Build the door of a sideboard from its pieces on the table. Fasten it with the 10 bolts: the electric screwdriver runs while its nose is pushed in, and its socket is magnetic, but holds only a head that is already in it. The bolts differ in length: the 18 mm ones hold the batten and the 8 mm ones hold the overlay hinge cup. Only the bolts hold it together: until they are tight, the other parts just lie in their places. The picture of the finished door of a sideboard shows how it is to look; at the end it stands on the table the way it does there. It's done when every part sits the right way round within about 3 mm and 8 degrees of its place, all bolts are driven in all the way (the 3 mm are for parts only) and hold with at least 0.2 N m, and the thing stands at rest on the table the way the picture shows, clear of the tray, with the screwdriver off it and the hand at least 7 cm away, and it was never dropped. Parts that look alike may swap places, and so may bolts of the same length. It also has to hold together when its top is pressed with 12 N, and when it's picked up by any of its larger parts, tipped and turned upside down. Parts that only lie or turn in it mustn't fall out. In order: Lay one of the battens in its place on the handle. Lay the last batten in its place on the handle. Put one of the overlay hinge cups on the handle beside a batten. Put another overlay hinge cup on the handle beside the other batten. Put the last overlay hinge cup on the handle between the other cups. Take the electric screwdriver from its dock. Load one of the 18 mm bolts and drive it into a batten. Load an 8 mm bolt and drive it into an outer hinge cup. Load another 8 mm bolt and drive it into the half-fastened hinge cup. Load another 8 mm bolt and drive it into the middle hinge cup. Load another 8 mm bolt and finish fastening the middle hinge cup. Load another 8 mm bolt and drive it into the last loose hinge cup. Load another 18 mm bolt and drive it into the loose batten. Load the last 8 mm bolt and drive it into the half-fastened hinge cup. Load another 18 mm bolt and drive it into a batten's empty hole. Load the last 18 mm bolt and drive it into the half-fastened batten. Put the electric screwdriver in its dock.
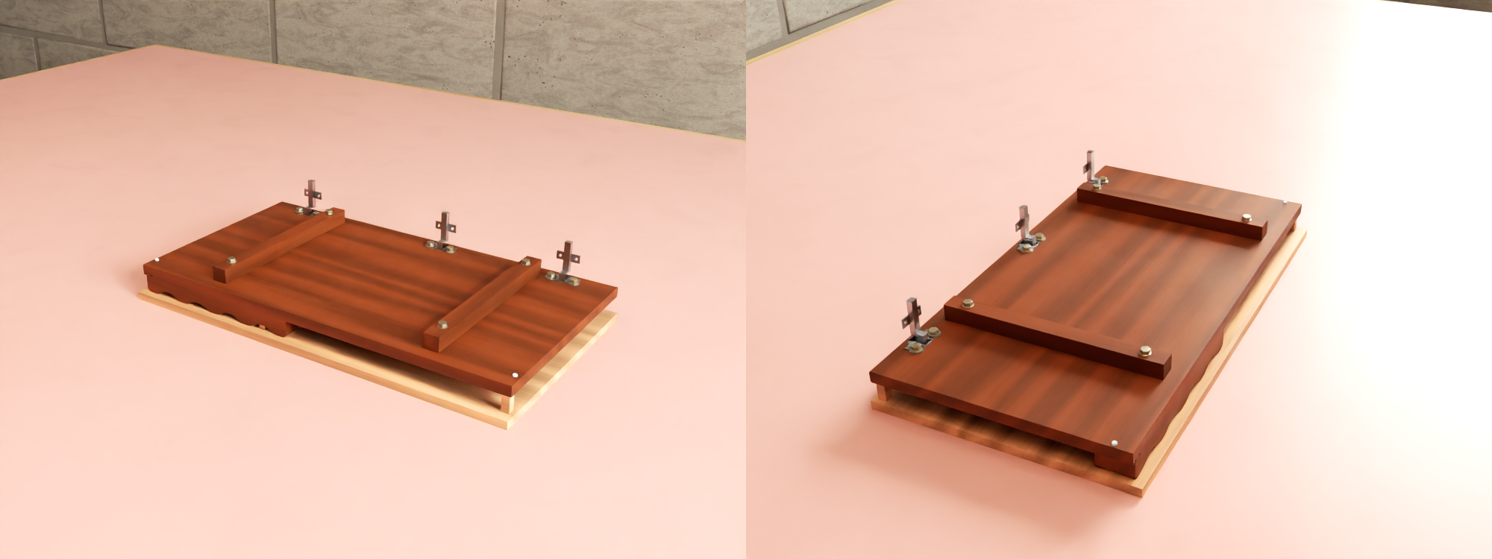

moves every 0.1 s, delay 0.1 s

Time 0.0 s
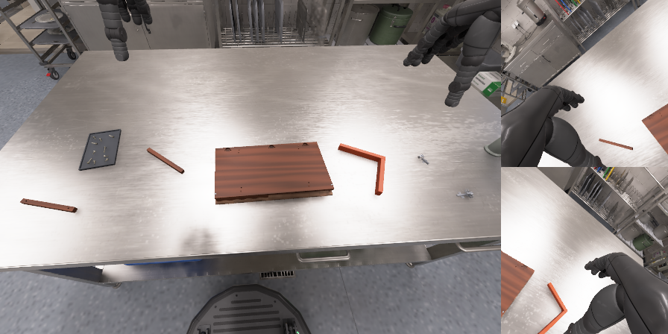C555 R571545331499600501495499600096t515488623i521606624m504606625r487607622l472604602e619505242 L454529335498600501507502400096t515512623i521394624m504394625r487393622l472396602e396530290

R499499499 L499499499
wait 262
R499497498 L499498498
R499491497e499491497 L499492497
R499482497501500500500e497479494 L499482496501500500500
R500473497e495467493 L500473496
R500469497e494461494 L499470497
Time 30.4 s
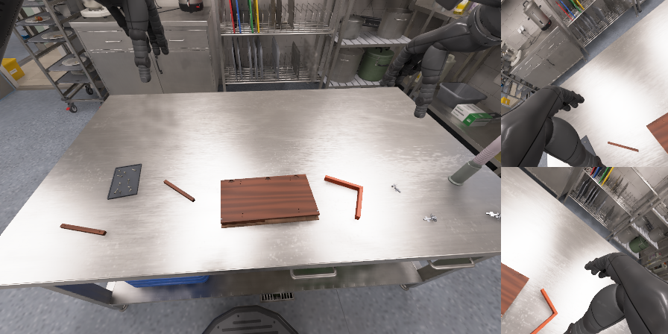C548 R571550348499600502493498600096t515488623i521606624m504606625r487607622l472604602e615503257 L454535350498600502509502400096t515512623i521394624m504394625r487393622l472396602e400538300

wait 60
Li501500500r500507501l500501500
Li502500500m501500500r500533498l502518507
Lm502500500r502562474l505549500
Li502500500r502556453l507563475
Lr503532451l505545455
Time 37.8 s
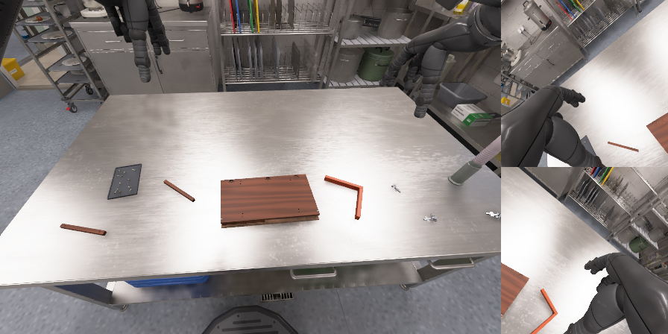C548 R571550348499600502493498600096t515488623i523605624m506606625r488549601l474559604e615503257 L454535350498600502509502400096t515512623i524395624m506394625r490461567l479461560e400538300

Rr502491467l504480458 Lr500499499
Rl501498479
Rr500501497l500501493
Rr500500498l500501497
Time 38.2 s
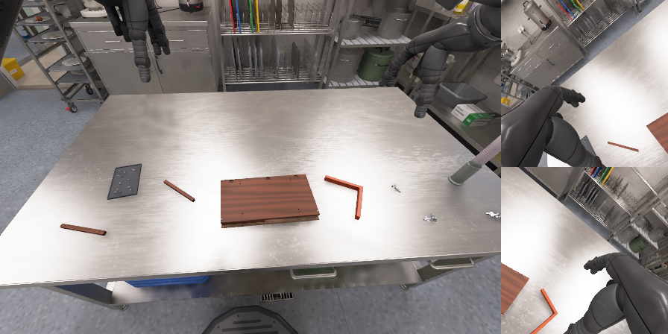C548 R571550348499600502493498600096t515488623i523606624m506606625r490540568l478538563e615503257 L454535350498600502509502400096t515512623i524395624m506394625r490460566l479461559e400538300

hold
Rl501500499
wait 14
L498501499t500497501i500506501m500503500
L497506501499502500500t500491501i500512501m500509500e494501496
Re500499500 L495513503498504499500t500488501i500514501m500512500e487501492
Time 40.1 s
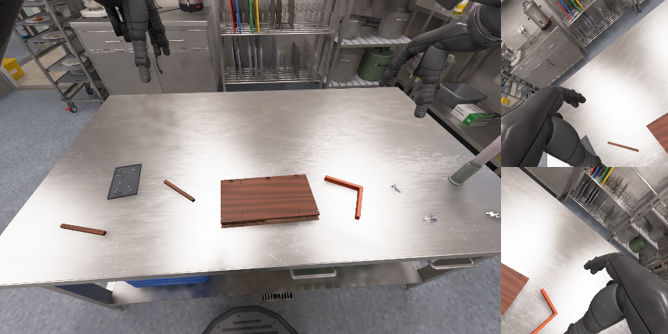C548 R571550348499600501493499600096t515488623i523606624m506606625r490540566l479539560e615502257 L453536351498600502508502400095t515509624i524401625m506397625r490460566l479461559e400538299

L493522507497507499500t500489500i500512500m500512500e480502488
L489534510497510498500t500489500i500511500m500512500e476508486
Re500499499 L488539513497513498500t500487500i500511500m500512500e476513485
L487547513497514497500t500486500i500511500m500512500
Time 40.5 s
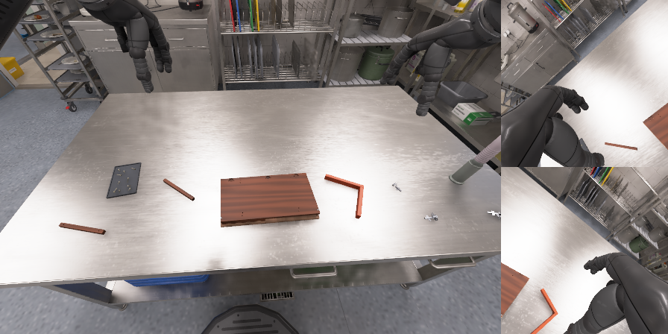C549 R571549348499600502493498600096t515488623i523606624m506606625r490540566l479539560e615503256 L451544353499600498498498400069t515496624i524415626m506411625r490460566l479461559e394538296

L486553512497514497500t500488500i500512500m500512500
L485558511498514497500t500489500i500512500m500512500
L483557511499513497500t500490500i500506500m500512500
L482555510500512497500t500491500i500506500m500505500
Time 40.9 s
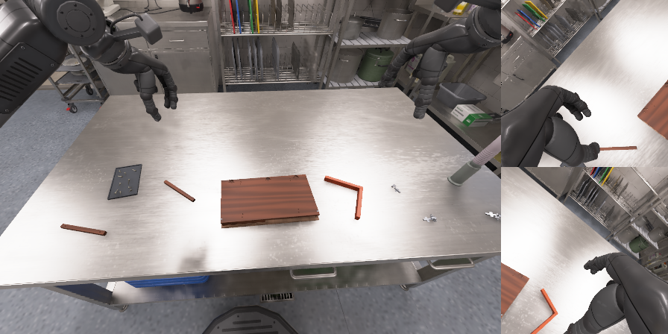C548 R571551348499600501493498600096t515488623i523606624m506606625r490540566l479539560e615503257 L447567359502600494478495402039t515481624i524429626m506426625r490460566l479461559e386551291

L480555510501511497500t500497500m500505500
L480554510502511497500t500497500m500503500
L481554508502510498500t500497499i500503499m500503499
L482554507503509499500t501483495i499509497m500508497r500500497l500499498
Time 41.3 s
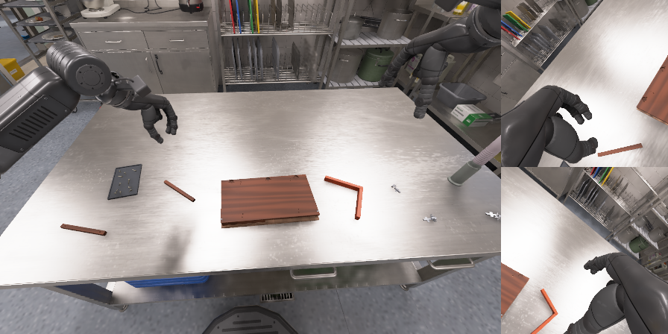C548 R571551348499600502493498600096t515488623i523606624m506606625r490540566l479539560e616503257 L440589363505600494463496407027t515475624i524433626m506433625r490460566l479461559e381564285

L482555506504508499500t503472491i498514496m500513495l501500497
L480555506504507499500t503475491i498512496r500500497l501500497
L479554504505506500500t499512504i501493502m500494503r500500502l500500502
L479552502505506501500i501490503r500500502l500500502
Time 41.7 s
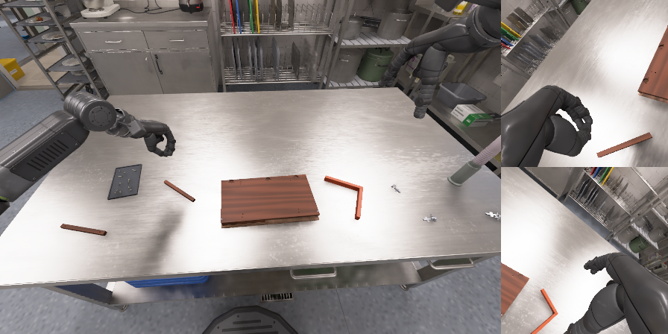C548 R571551348499600502493498600096t515488623i523606624m506606625r490540566l479539560e616503257 L432610365506600498453501411000t517453618i522444623m506444621r490460563l479461557e379573279

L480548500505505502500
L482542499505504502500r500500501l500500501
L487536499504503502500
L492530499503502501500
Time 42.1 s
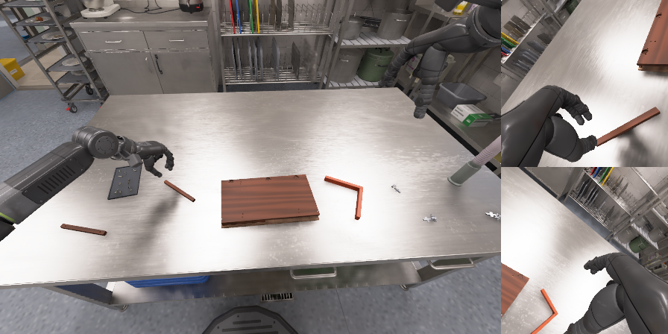C548 R571551348499600502493498600096t515488623i523606624m506606625r490540566l479539560e616503257 L425629366503600504448505415024t515472624i523434625m506434626r490460566l478461559e378581273

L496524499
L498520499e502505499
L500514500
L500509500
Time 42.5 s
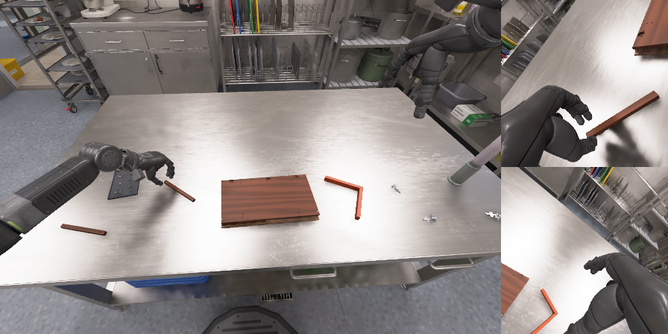C548 R571551348499600502493498600096t515488623i523606624m506606625r490540566l479539560e616503257 L423639366503600505446506416024t515473625i523434625m506433626r490460566l478461559e378584272

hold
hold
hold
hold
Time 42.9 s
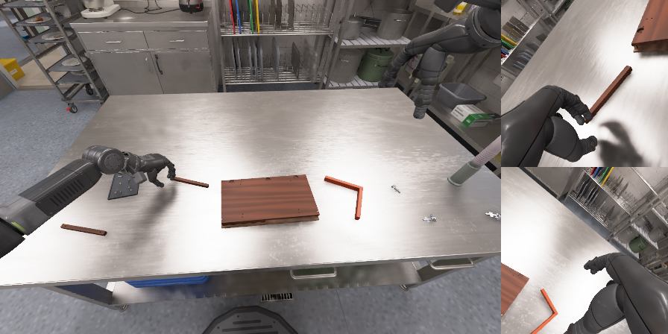C548 R571551348499600502493498600096t515488623i523606624m506606625r490540566l479539560e616503257 L423641366503600506446506416024t515473625i523434625m506433626r490460566l478461559e379585272

hold
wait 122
L501499500
L505497503501500501500
L512494506503501501500
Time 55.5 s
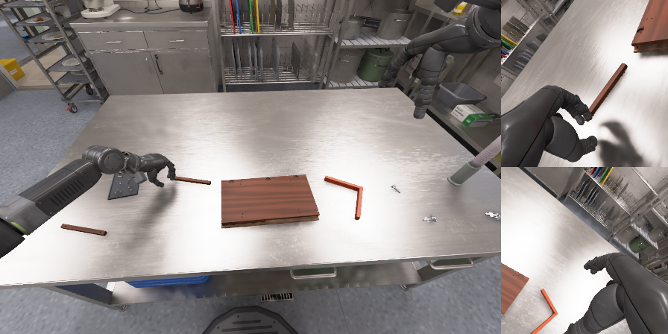C548 R571551348499600502493498600096t515488623i523606624m506606625r490540566l479539560e616503257 L424640366503600506447506416024t515473625i523434625m506433626r490460566l478461559e379585272

L521490510504501501500
L527488515505500502500
L530484521506495502500
L528484524507490501500
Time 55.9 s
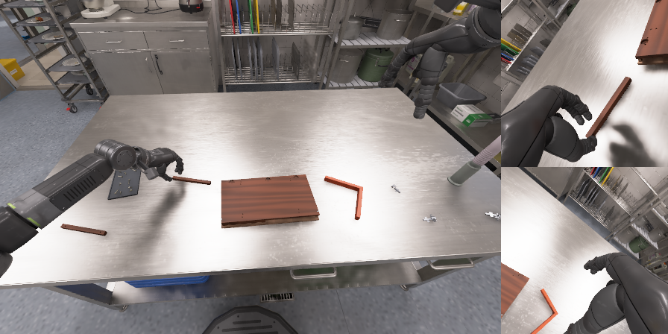C548 R571551348499600502493498600096t515488623i523606624m506606625r490540566l479539560e616503257 L432637371500599511446510416024t515473625i523434625m506433626r490460566l478461559e382586275

L516489517504485500500
L501499507501483499500
L491506498498483498500
L488511493496485498500
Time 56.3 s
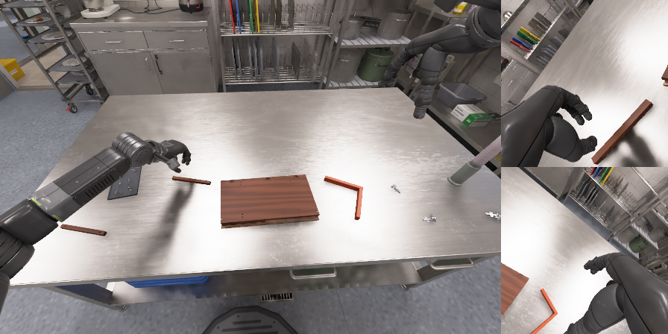C548 R571551348499600502493498600096t515488623i523606624m506606625r490540566l479539560e615503257 L436634377498599515464513408024t515473625i523434625m506433626r490460566l478461559e386587280

L488511492496487498500
L490510492496489498500
L492508493496491498500
L493507494497493499500
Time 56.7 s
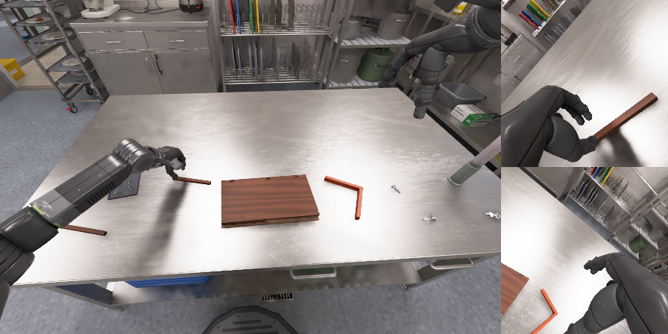C548 R571551348499600502493498600096t515488623i523606624m506606625r490540566l479539560e616503257 L432639375499600509481509402024t515473625i523434625m506433626r490460566l478461559e386590278

L495507496498496500500
L496506497499498500500
hold
hold
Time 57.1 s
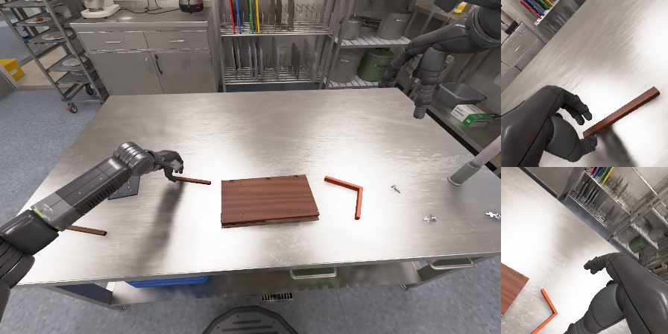C548 R571551348499600502493498600096t515488623i523606624m506606625r490540566l479539560e615503257 L430642373499600506486506401024t515473625i523434625m506433626r490460566l478461559e386591277

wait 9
L501500500
L502502501
L503504501
L502505501
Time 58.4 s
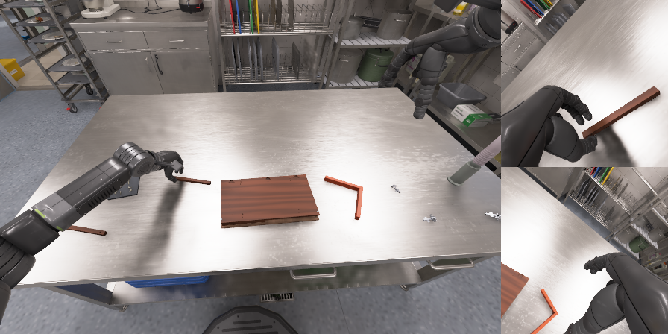C548 R571551348499600502493498600096t515488623i523606624m506606625r490540566l479539560e615503257 L430642374499600506486506401024t515473625i523434625m506433626r490460566l478461559e387591277

L502505500
L501504500
L501504500
L500504500
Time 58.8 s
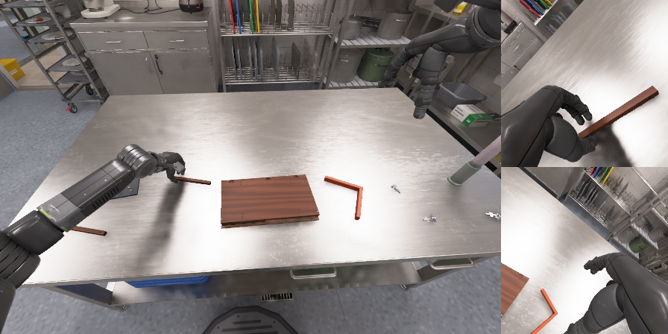C548 R571551348499600502493498600096t515488623i523606624m506606625r490540566l479539560e615503257 L431644374499600506486506401024t515473625i523434625m506433626r490460566l478461559e388592278

L500504499
L499503499
L499503499
L499503499
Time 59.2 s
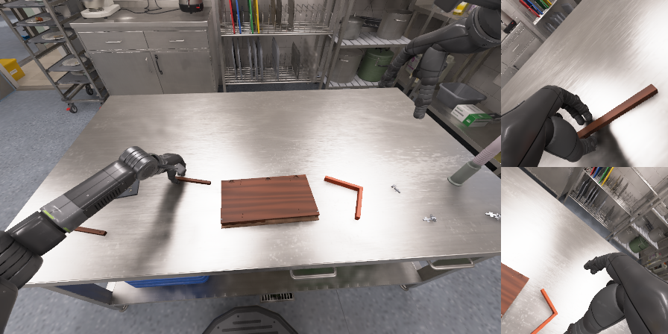C548 R571551348499600502493498600096t515488623i523606624m506606625r490540566l479539560e615503257 L431646374499600506486506401024t515473625i523434625m506433626r490460566l478461559e388593278

L500499499
hold
hold
hold
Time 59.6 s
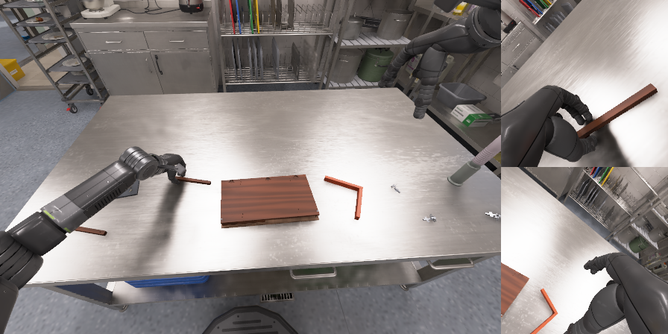C548 R571551348499600502493498600096t515488623i523606624m506606625r490540566l479539560e615503257 L431646374499600506486506401024t515473624i523434625m506433626r490460566l478461559e388593278

hold
Lt500496500i500504500m500504500
Lt500494500i500505500m500506500
Li500505500
Lt500495500i500506500m500506500
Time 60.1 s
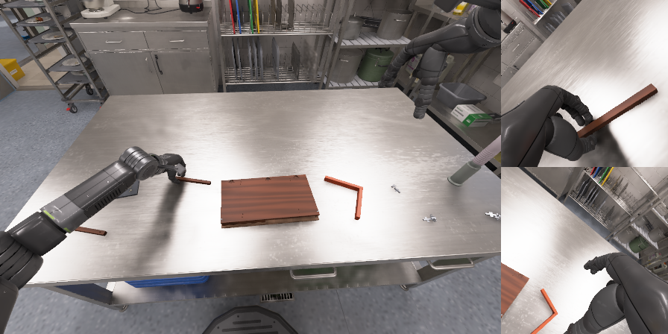C548 R571551348499600502493498600096t515488623i523606624m506606625r490540566l479539560e615503257 L431646374499600506486506401019t515470625i523437626m506437626r490460566l478461559e388593278

Lt500495500i500505500m500505500
Lt500499500i500501500m500501500
Lt500494498i500503499m500503498r500500499
Lt501488496i499506498m500505497r500500497l501500497
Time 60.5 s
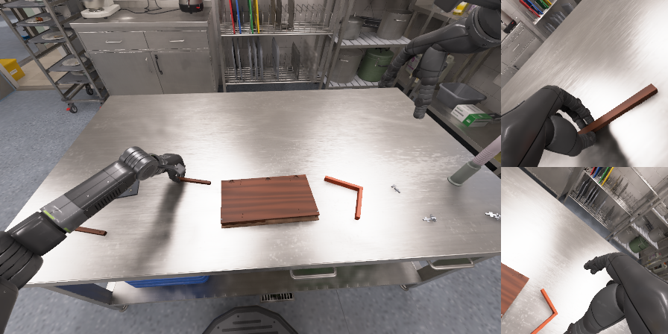C548 R571551348499600502493498600096t515488623i523606624m506606625r490540566l479539560e615503257 L431646374499600506486506401009t515466625i524442626m506442626r490460566l478461559e388593278

Lt501484494i499508497m500508496
Lr500500497
Lt501486495i498508497r500500497l501499497
hold
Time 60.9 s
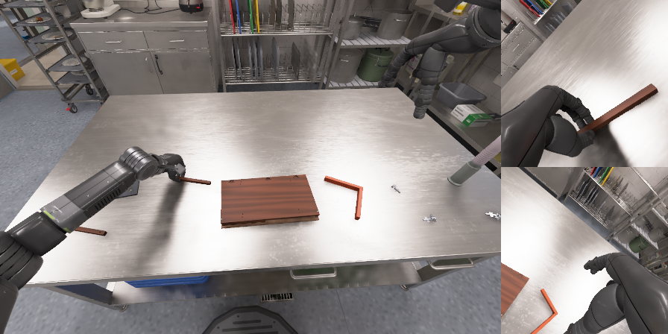C548 R571551348499600502493498600096t515488623i523606624m506606625r490540566l479539560e615503257 L431646374499600506486506401006t515464624i524443625m506443625r490460563l479461557e388593278

Lr500500497
Li499508497r500500497l500500498
Ll500500498
Lr500499497l500500498
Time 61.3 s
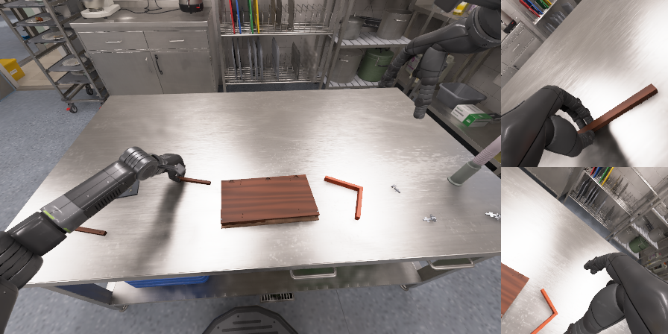C548 R571551348499600502493498600096t515488623i523606624m506606625r490540566l479539560e615503257 L431646374499600506486506401006t515464624i523443625m506443625r490460560l479460554e388593278

Ll500499498
hold
Lt502486495r500499499
Ll500499499
Lr499499499
Lr499499499
Lr500498499
hold
Lr500499500
hold
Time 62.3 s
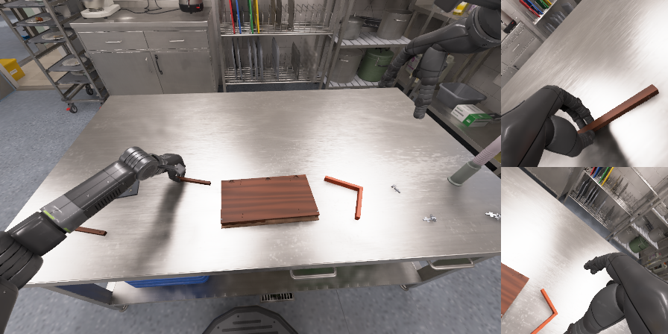C548 R571551348499600502493498600096t515488623i523606624m506606625r490540566l479539560e615503257 L431646374499600506486506401006t515464624i524443625m506443625r490457556l478458551e388593278

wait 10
Lt503486495
R501499498500501501500t500505501i501491501m500494500 L500498499m499507497
R502498497500503502500t500511501i501486501m500489500 L500495499
R505499495500505504500t500511501i500486501m500488500 L500492500t502486495
R507499494500508506500t500513500i500488500m500488500 L499491500
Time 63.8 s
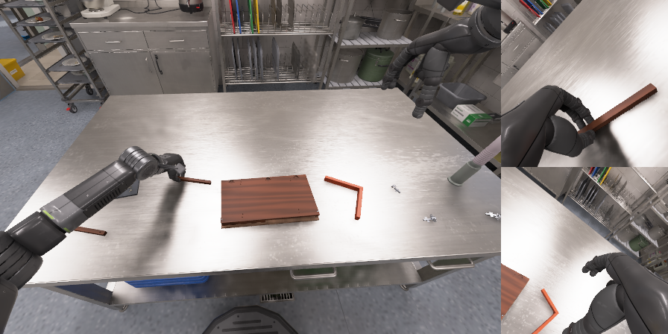C548 R571551348497600502496498600086t515495624i524594626m506598625r490540566l479539560e616503256 L431645374499600506486506401006t516464624i524443625m506443625r490457556l478458551e388593278

R510500492499511508500t500512500i500488500m500488500 L499491499m500506498
R512500490499513510500t500513500i500489500m500488500 L500490499
R513501488499515512500t500513500i500489500m501488500 L500488499
R514501488499516513500t500512500i500488500m501488500 L499485499t501486495
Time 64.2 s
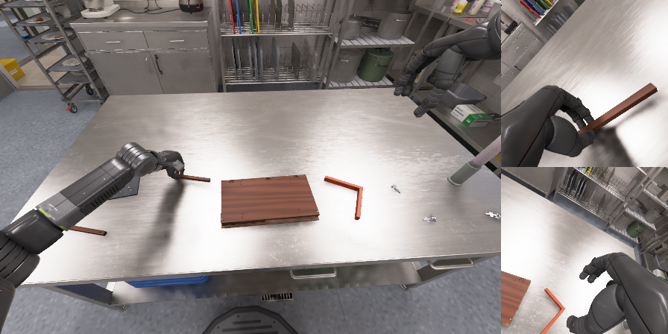C548 R576551344483599502513500599053t515512624i524579626m506582625r490540566l479539560e620508251 L431641374499600506486506401006t516464624i524443625m506443625r490457556l478458551e387591278

R514501489499516513500t500510500i500488500m500488500 L500483499
R514502490498516513500t500509500i500494500m500488500 L501481499500500499500
R513503491498516513500t500508500i500495500m500495500 L503482497499498497500
R513504491498516513500t500503500i500498500m500496500 L505484495498497495500
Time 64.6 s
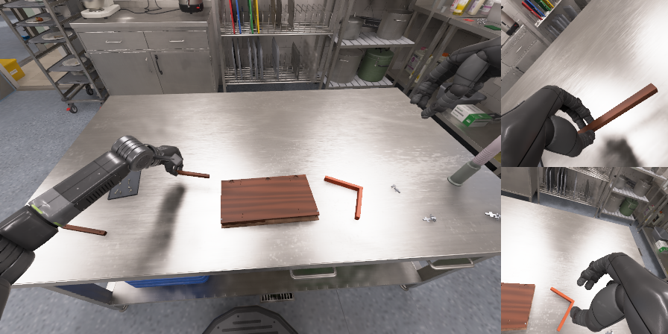C548 R580552341468595505532506595031t515522624i524568626m506569625r490540566l479539560e624513247 L431636374500600506486506401006t516464624i524443625m506443625r490457556l478458551e386590278

R512504492498516512500t500503500 L508489494497496494500
R511505492498516512500t500507499i499495499m500494499r500501499l500500499 L509492493497495493500
R511506493498516513500t501517495i499491497m499491496r500500497l500500497 L509494492497495492500
R510506493498516513500t500501500i500501500m500501500r500500501l500500499 L509495491497495492500
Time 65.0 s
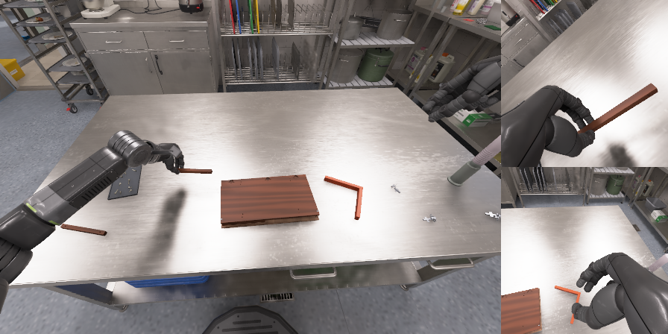C548 R585554339454588511550515585021t515529624i523564625m506565625r490540565l479539560e628520242 L435632372508600503492504400006t516464624i524443625m506443625r490457556l478458551e386589278

R510507493497516513500m500504501r500500501l500500501 L508495491497494492500
R509507493497515513500 L509495491497494492500m500507497
R509508494497515513500t500496501 L509496491496495492500
R508509494497515513500 L510496492496495492500
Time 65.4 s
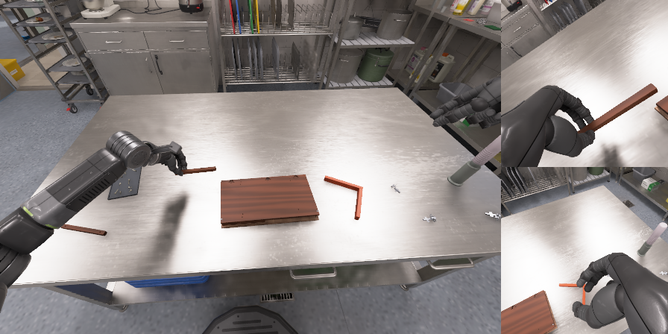C548 R588557337442579520563528572023t515528624i524566625m506566625r490540566l479539560e631528238 L438630368518598500500500400006t516464624i524443625m506443625r490457556l478458551e385590277

R507510494497515513500 L509496492496495492500
R506510495497516513500 L509496492496494492500
R507510495496516513500 L509495492496494492500
R506511496496515513500 L509495492497495492500
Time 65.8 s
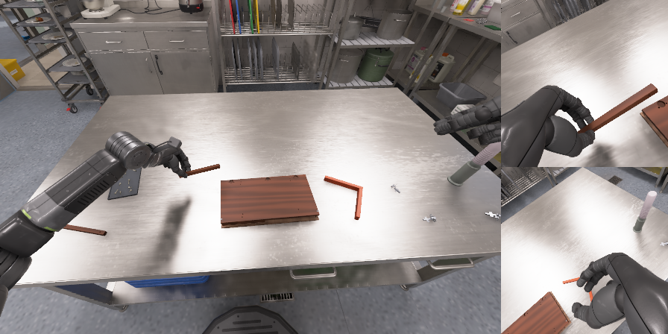C548 R591560335434569530570543556024t515528624i524566625m506566625r490540566l479539560e631529233 L442629365529596497508494400006t516464624i524443625m507443625r490457556l478458551e385591276

R505512496496515513500 L508496492497495493500
R504512496496515514500 L508496491496495493500
R504512496496515513500 L508496491495494493500
R503513497495515513500 L508496492496494492500
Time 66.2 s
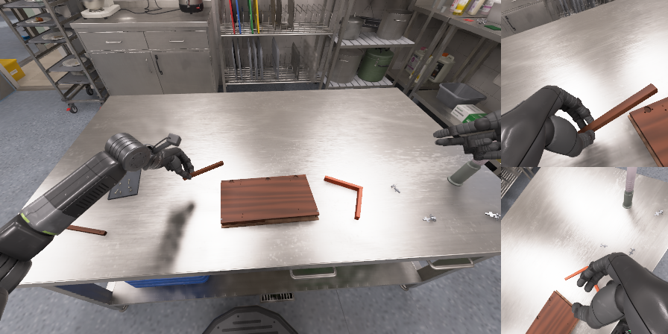C548 R594565334429558540571559539024t515528624i524566625m506566625r490540566l479539560e630527229 L446627362538592495514489402006t516464624i524443625m507443625r490457556l478458551e385593275

R501513498495515513500 L508497492496495492500e498500497
R500514498495515514500 L507497492496495493500
R500514498495515514500 L507497492495495493500
R499515498494515513500 L508497492495494493500
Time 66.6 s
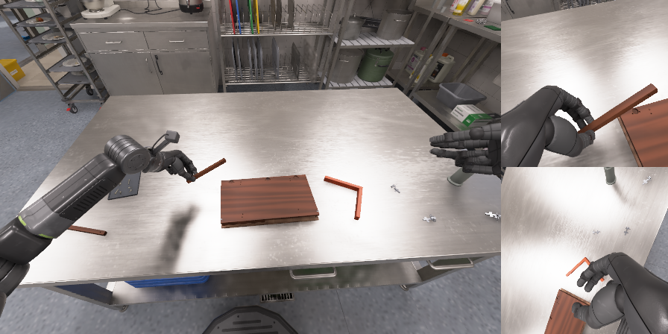C548 R594571334429548551564574521024t515528624i524566625m506566625r490540566l479539560e629526227 L450626359548588493520482404006t516464624i524443625m507443625r490457556l478458551e385593274

R497515498494515513500 L508497492495494493500
R496516498494515513500 L508497492496494493500
R494516498494514513500 L507497492496495493500
R493517499494514513500 L506497492495495493500
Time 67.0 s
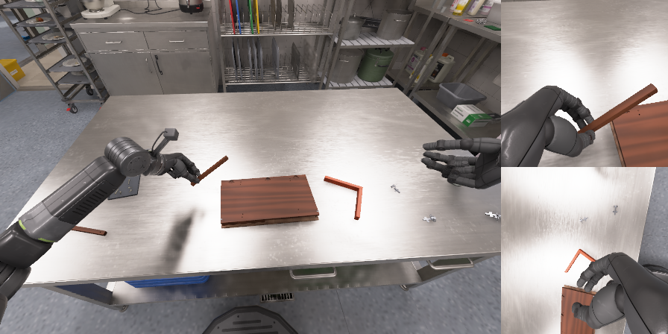C548 R594577333432540562552585502024t515528624i524566625m506566625r490540566l479539560e629525227 L453625356557582493526474407006t516464624i524443625m507443625r490457556l478458551e385595273

R492517500493514514500 L506497492495495493500
R491517501493514514500 L506497492495494493500
R490517501493514513500 L506498492495494493500
R490517501493514513500 L506499492495494493500
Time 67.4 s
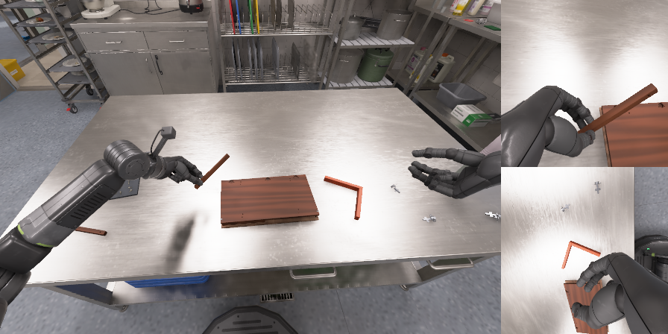C548 R591584334439534571534593485024t515528624i524566625m506566625r490540566l479539560e629525229 L456624352565576492530465411006t516464624i524443625m507443625r490457556l478458551e385596271

R489517501492514513500 L506499492495495494500
R487517501491514513500 L506498492495495494500
R485516502492514513500 L506498492495495494500m499507496
R483517502492514513500 L506498492495494493500
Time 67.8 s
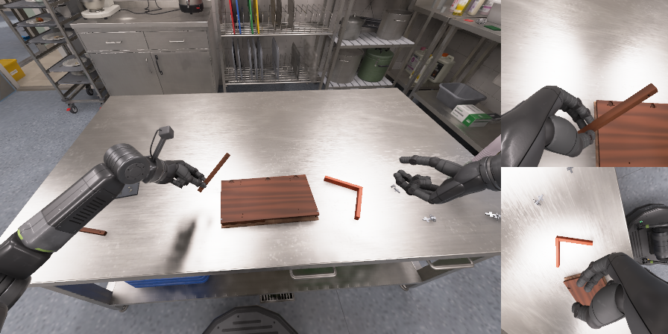C548 R587591334447532579513595470024t515528624i524566625m506566625r490540566l479539560e630526233 L459623349571570492533457416006t516464624i524443625m507443625r490457556l478458551e385598269

R482517503491513513500 L506499492494494493500
R480517503490513513500 L506500492494495493500
R479517503490513512500e503513518 L505500492494495494500m499506497
R478517502490513512500 L505499492495495494500
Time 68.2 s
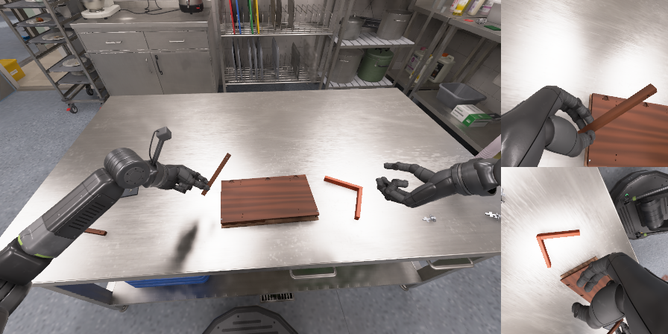C548 R581598335457534583490590458024t515528624i524566625m506566625r490540566l479539560e632530239 L462623346578562493535448422006t516464624i524443625m506443625r490457556l478458551e385599268

R477515502490513512500 L504499491494494494500
R475512503490513513500 L504499492494494494500
R474512503489513513500 L504500492494495494500
R472513503489513513500 L504500492494495494500
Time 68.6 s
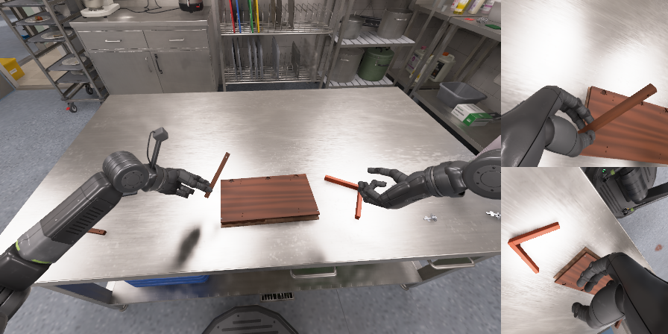C548 R572603336466539585468580450024t515528624i524566625m506567625r490540566l479539560e633537245 L464622342583555495536439429006t516464624i524443625m505443625r490457556l478458551e385601265

R471512503489513512500 L504500492494495494500
R469511503488512512500e494572516 L504501492494494494500
R467509503488512511500 L504502492494494495500
R464509503488512511500 L504502492494495495500
